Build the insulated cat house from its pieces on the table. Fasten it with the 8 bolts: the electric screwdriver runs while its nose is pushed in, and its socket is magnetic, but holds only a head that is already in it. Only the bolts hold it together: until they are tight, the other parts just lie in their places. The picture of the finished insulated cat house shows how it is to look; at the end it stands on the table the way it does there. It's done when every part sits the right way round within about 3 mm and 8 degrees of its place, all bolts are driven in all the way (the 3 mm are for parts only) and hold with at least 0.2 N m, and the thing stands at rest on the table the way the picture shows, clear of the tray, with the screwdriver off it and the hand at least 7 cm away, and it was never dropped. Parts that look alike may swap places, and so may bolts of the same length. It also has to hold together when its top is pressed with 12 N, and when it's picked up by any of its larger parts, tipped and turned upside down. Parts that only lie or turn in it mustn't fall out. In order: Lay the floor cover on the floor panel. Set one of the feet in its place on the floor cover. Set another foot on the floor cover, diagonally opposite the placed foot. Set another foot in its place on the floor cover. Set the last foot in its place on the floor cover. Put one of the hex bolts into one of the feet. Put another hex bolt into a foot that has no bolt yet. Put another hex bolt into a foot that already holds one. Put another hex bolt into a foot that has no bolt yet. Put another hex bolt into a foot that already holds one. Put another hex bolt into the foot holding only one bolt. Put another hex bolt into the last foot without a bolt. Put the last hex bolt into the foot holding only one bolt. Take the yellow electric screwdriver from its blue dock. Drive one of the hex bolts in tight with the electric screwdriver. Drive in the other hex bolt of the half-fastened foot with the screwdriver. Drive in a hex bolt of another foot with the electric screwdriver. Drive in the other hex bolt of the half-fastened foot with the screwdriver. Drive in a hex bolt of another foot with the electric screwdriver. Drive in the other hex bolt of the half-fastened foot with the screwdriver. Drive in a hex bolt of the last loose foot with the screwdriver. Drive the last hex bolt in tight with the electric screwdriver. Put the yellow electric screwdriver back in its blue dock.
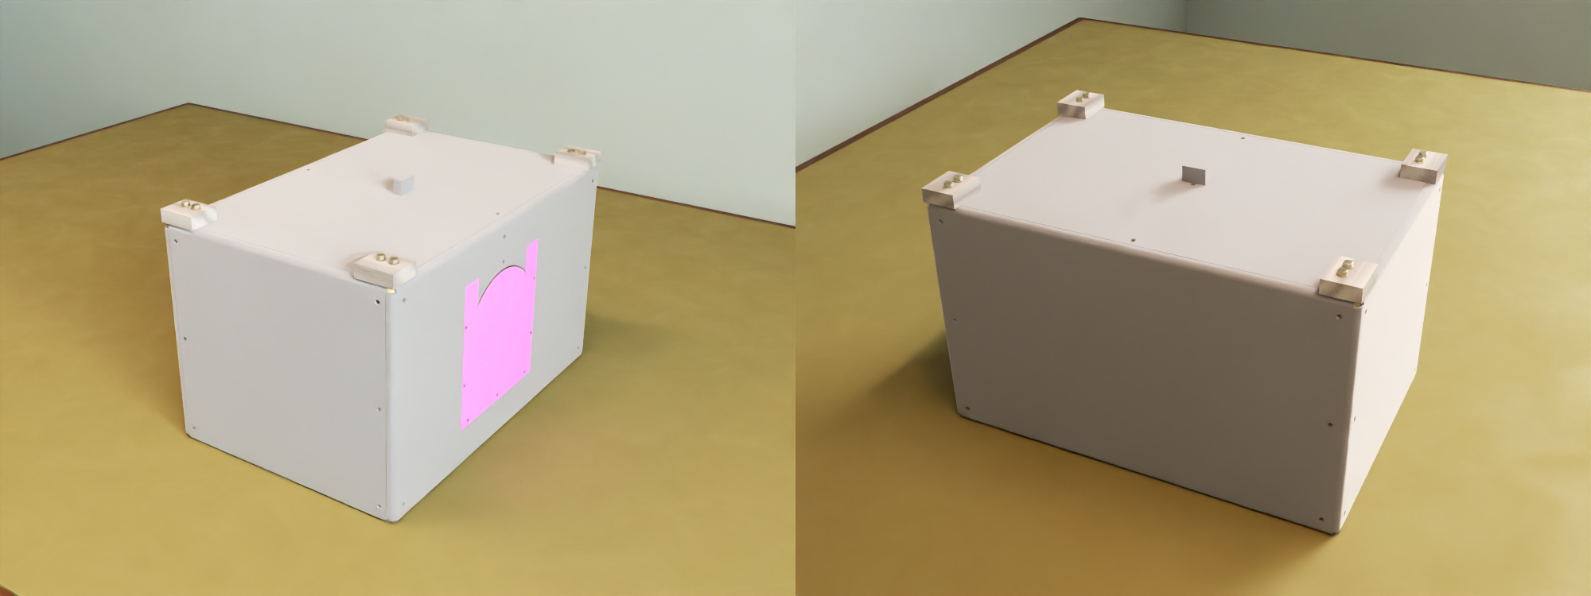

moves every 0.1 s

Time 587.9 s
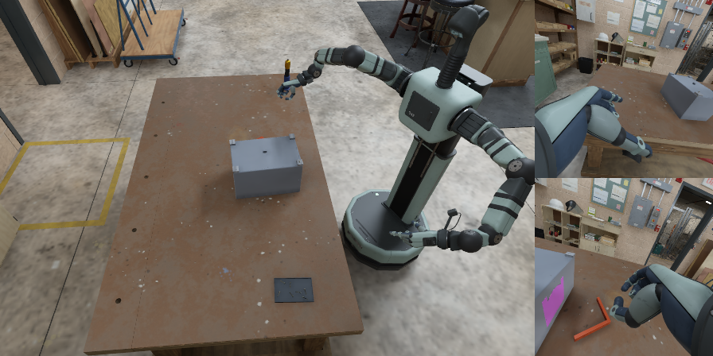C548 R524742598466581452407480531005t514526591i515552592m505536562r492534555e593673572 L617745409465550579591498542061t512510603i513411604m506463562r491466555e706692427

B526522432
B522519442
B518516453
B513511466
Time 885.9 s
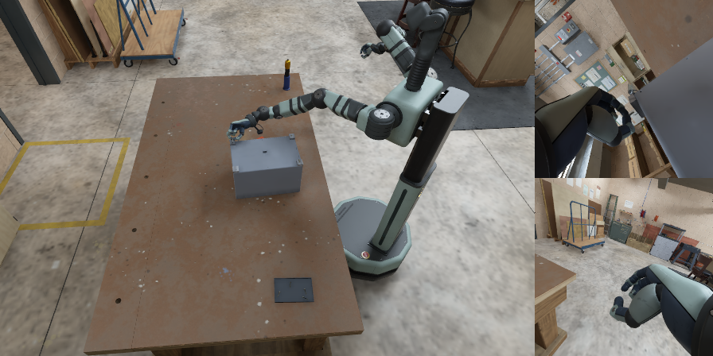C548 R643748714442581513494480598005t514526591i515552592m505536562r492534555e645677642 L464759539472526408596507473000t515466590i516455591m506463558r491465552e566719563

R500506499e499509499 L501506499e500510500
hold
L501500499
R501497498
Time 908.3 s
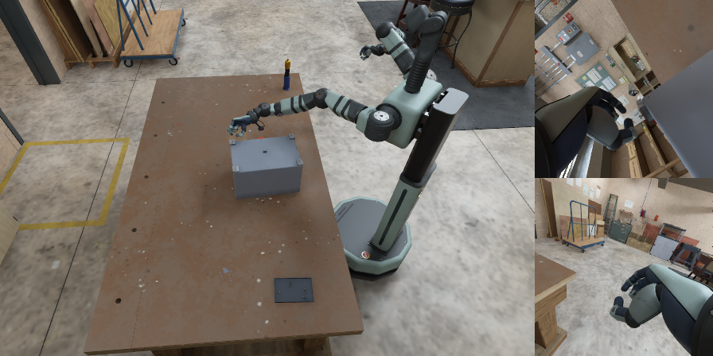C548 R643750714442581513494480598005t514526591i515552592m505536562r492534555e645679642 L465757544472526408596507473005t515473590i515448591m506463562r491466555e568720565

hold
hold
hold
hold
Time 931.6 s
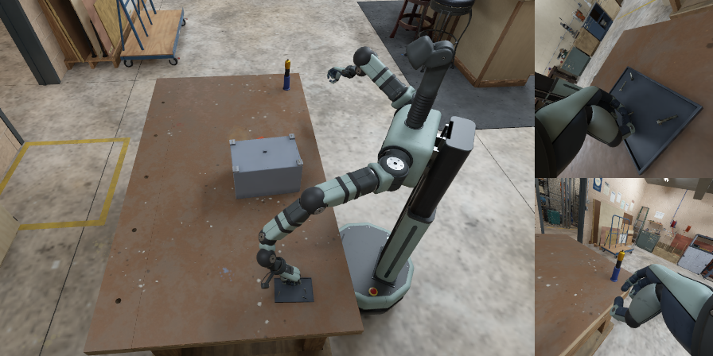C548 R588750651441581499471480593005t514526591i515552592m505536562r492534555e608679581 L527812388500600500400500509000t514467589i516456591m506463556r491466551e543718418

Lr500499498
Lm500500499
Lr500499499
L501499500t500497499
L501497500t500498500i500502500
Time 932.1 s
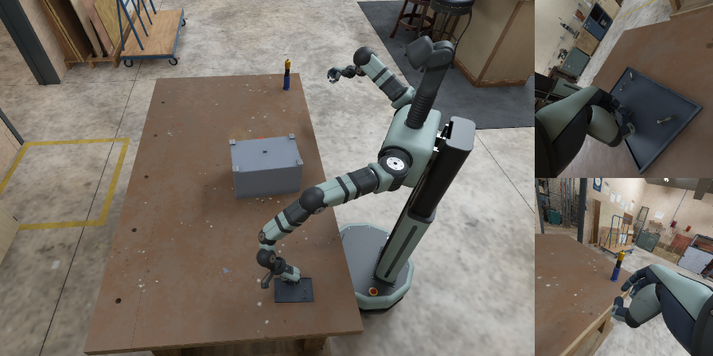C548 R588750651441581499471480593005t514526591i515552592m505536562r492534555e608679581 L527812388500600500400500509000t514466590i516456591m506463555r491465549e543717418

L501494500
L501491500i500501499m500500501r500500501
L502489500t500499499
L502488500m500500502r500501502
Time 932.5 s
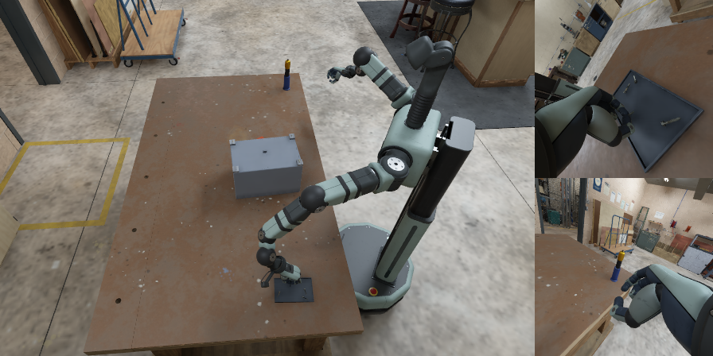C548 R588750651441581499471480593005t514526591i515552592m505536562r492534555e608679581 L527809388500600500400500509000t514466590i516456591m506463556r491465550e543715418

L501490501
L501494501
Lm499500501r500500501
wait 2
Lt500499500m500500501
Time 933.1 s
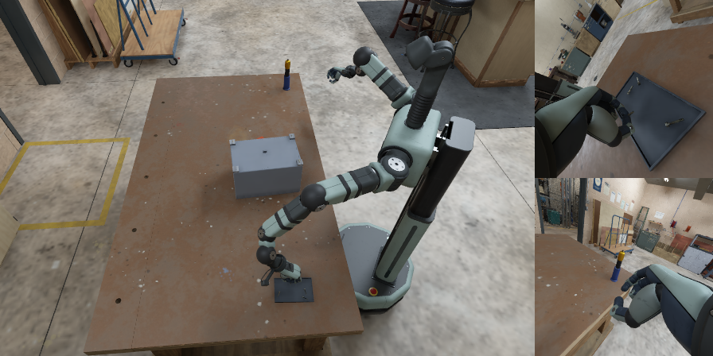C548 R588750651441581499471480593005t514526591i515552592m505536562r492534555e608679581 L527807388500600500400500509000t514467590i516456591m505463557r491465551e543713417

hold
hold
hold
hold
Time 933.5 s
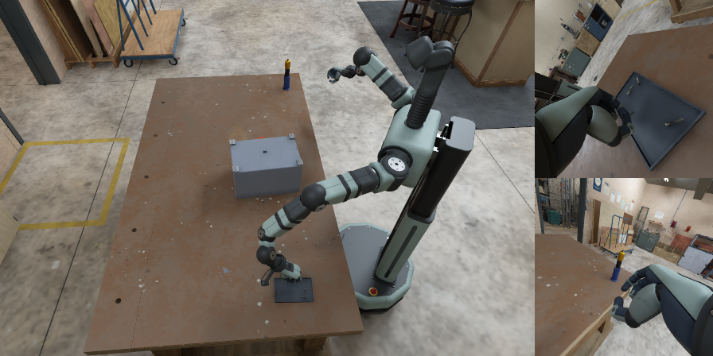C548 R588750651441581499471480593005t514526591i515552592m505536562r492534555e608679581 L527807388500600500400500509000t514466590i516456591m505463558r491465551e543713417

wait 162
L501496500500501500500
L501491499500503500500
L502484498501507501500
L503477496502510502500e504479494
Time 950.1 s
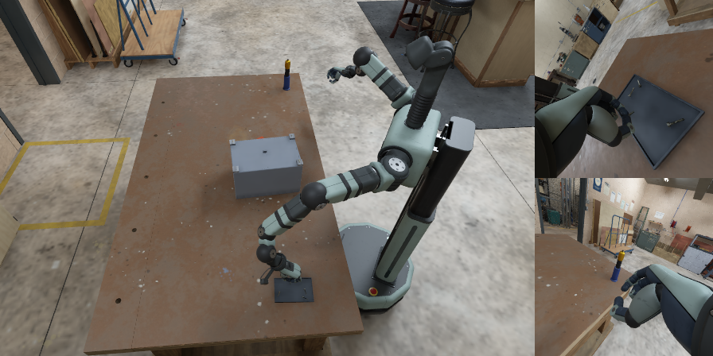C548 R587750651441581499471480593005t514526591i515552592m505536562r492534555e608679581 L527804388499600501401499514000t514466590i516456591m505463558r491465551e544709417

L504470494503513502500
L505464492503516501500
L505461492503518501500
L505461492503519501500
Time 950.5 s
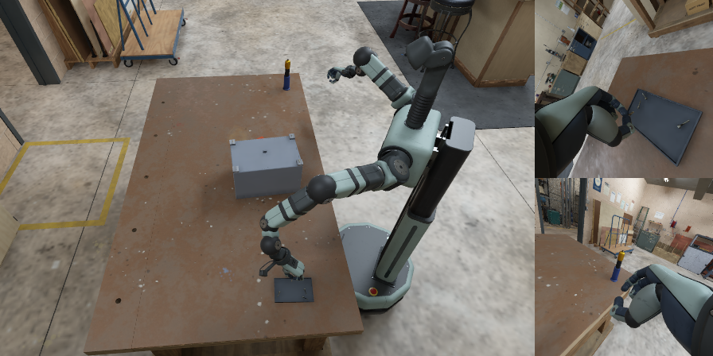C548 R588750651441581499471480593005t514526591i515552592m505536562r492534555e608679581 L528792385498600505405496532000t514466590i516456591m505463558r491465551e548695413

L504464491503518501500
L504465491503518500500
L502467490502518500500
L501468490502519500500
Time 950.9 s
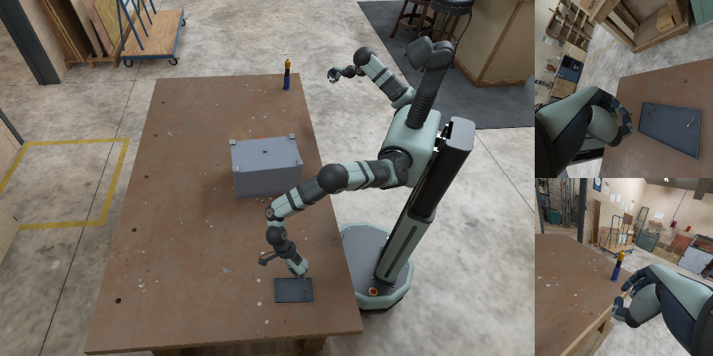C548 R588750651441581499471480593005t514526591i515552592m505536562r492534555e608679581 L529775381499599511419493558000t514466590i516456591m505463558r491465551e554682412

L499470491502519499500
L497471492502519498500
L497472494501518498500
L498472496501518498500
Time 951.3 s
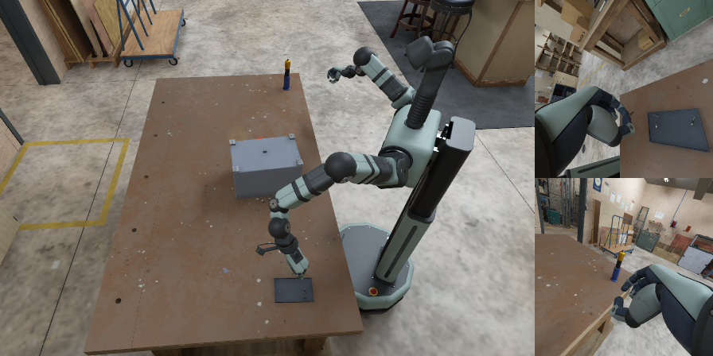C548 R588750651441581499471480593005t514526591i515552592m505536562r492534555e608679581 L528763378504599513438492578000t514466590i516456591m505463558r491465551e558673415

L498473497501518498500
L497474496501519498500
L496475496500518497500
L495474497500518496500
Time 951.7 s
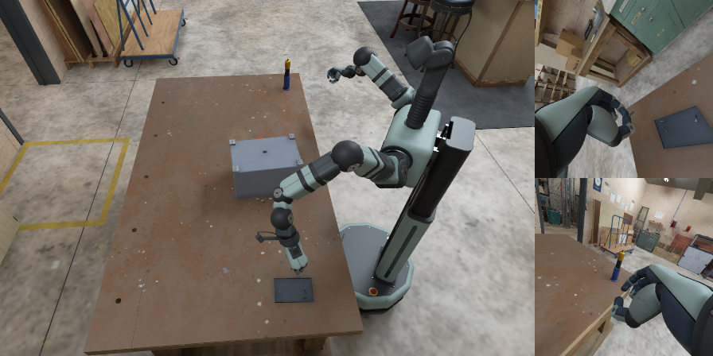C548 R588750651441581499471480593005t514526591i515552592m505536562r492534555e608679581 L526753376511599512460493591000t514466590i516456591m505463558r491465551e562666419

L494475498499518496500
L494477499499518496500
L494480500499517496500
L495482502499515496500
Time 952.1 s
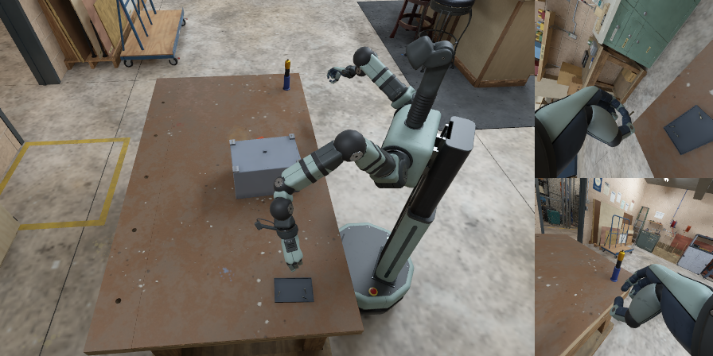C548 R588750651441581499471480593005t514526591i515552592m505536562r492534555e608679581 L524743376520598507485496599000t514466590i516456591m505463558r491465551e564661425

L497487502499512497500
L498491501499508498500
L500495500499504499500
L501498500500502500500
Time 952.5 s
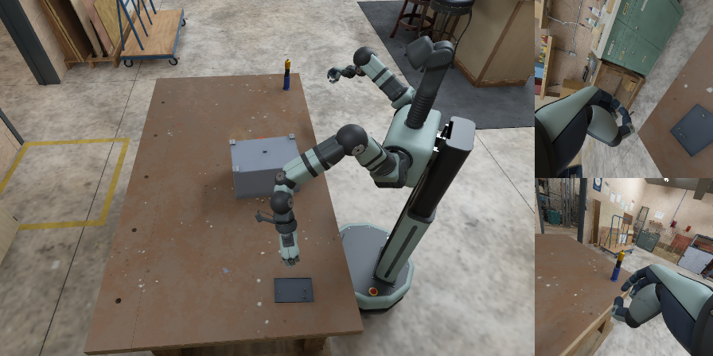C548 R588750651441581499471480593005t514526591i515552592m505536562r492534555e608679581 L522739376524597503497498600000t514466590i516456591m505463558r491465551e565659428

hold
hold
L501499500
hold
hold
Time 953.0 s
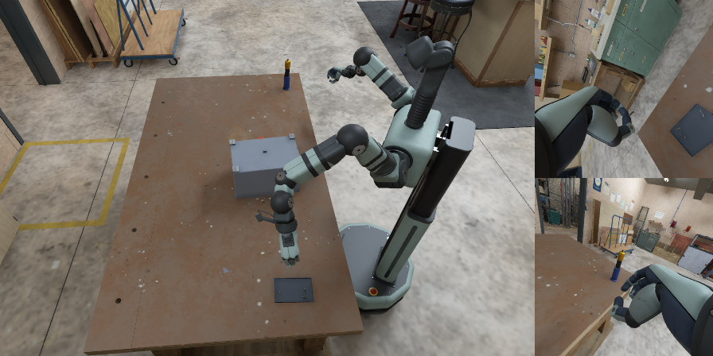C548 R588750651441581499471480593005t514526591i515552592m505536562r492534555e608679581 L522739376524597503498497600000t514466590i516456591m505463558r491465551e565659428

B501499499
B503492495
B508481489
B513469482
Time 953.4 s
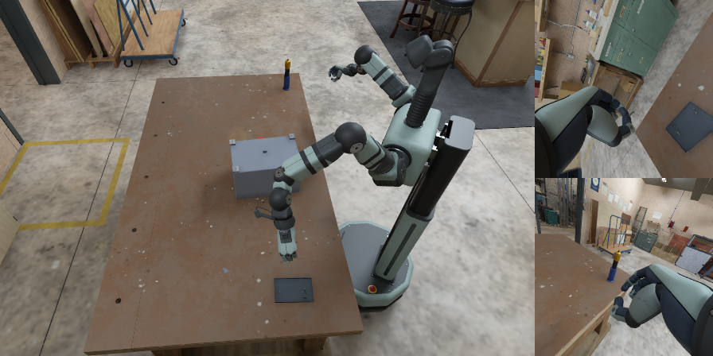C548 R590749654441581500472479594005t514526591i515552592m505536562r492534555e610679586 L521740380524597504499496600000t514466590i516456591m505463558r491465551e565659433

L502496507 B518458475
B521449470
L502498503499500500500 B524443467
B525439464
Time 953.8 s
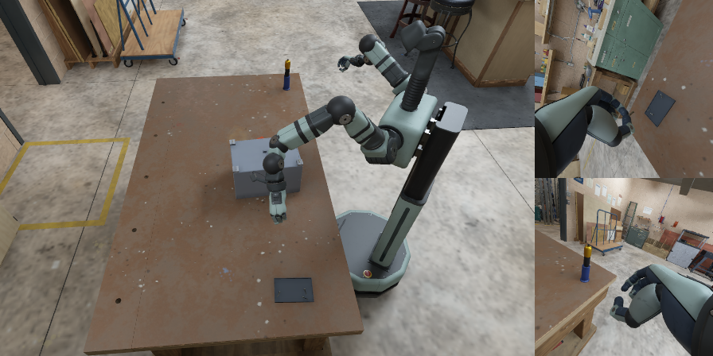C548 R609750686441581505481480596005t514526591i515552592m505536562r492534555e620679611 L514739420524597500509498600000t514466590i516456591m505463558r491465551e563659462

B525438463
B524442465
B523445467
B520453472
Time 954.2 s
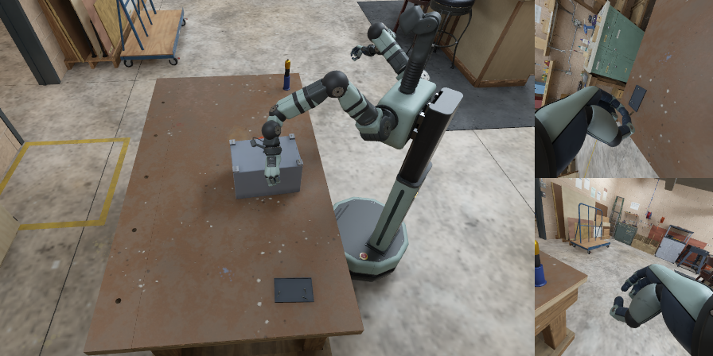C548 R632750715442581511491480598005t514526591i515552592m505536562r492534555e635679640 L510739461524597498519498598000t514466590i516456591m505463558r491465551e563659498

B516461477
B512472483
B507484490
hold
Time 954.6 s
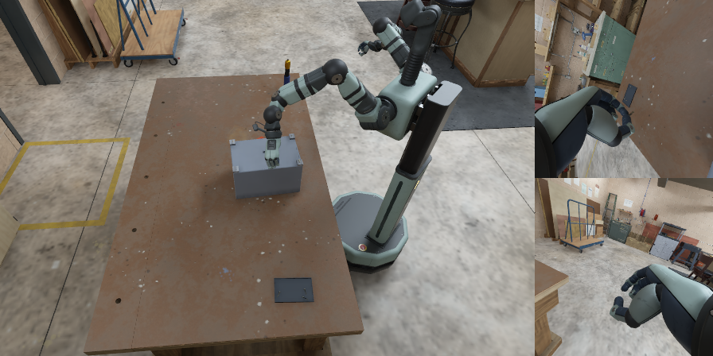C548 R643751727442581513495480598005t514526591i515552592m505536562r492534555e644679654 L511738478523597496523498597000t514466590i516456591m505463558r491465551e564659516

hold
hold
hold
hold
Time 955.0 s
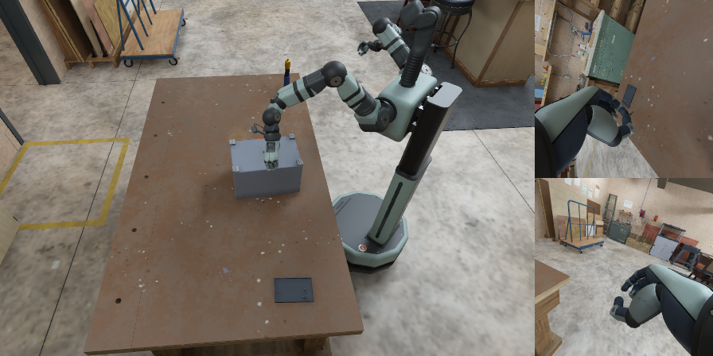C548 R641750726443581514495480598005t514526591i515552592m505536562r492534555e644679654 L510739476524597497523497597000t514466590i516456591m505463558r491465551e564659516

hold
hold
hold
hold
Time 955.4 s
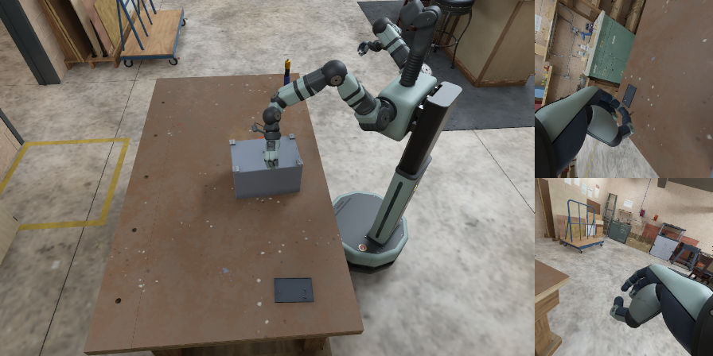C548 R642750726443581514495480598005t514526591i515552592m505536562r492534555e644679654 L510739477524597497523498597000t514466590i516456591m505463558r491465551e564659516

hold
hold
hold
hold
L500498500500501500500
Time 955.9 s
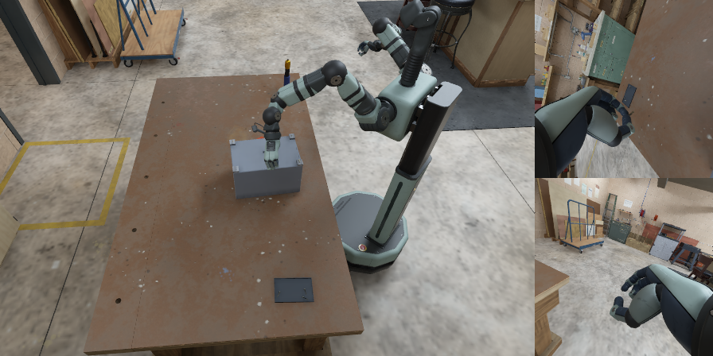C548 R642750726443581514495480598005t514526591i515552592m505536562r492534555e644679654 L510739477524597497523498597000t514466590i516456591m505463558r491465551e564659516

L499496502499504499500
L497493504498507498500
L495490505497511497500
L492487507496514497500
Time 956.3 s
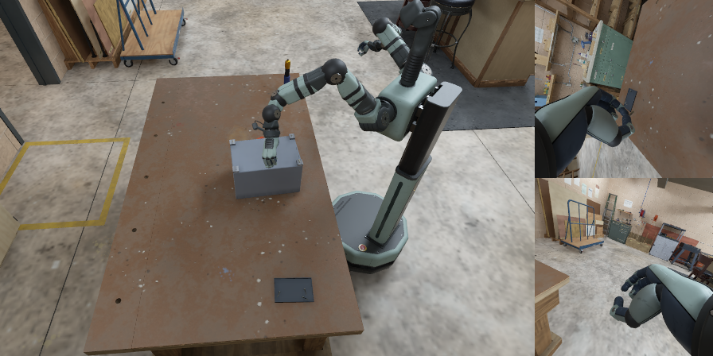C548 R642750726443581514495480598005t514526591i515552592m505536562r492534555e644679654 L508737478526596492532499595000t514466590i516456591m505463558r491465551e565659519

L491486508495516496500
L489485511494517495500
L488485514493517495500
L486487516492518495500
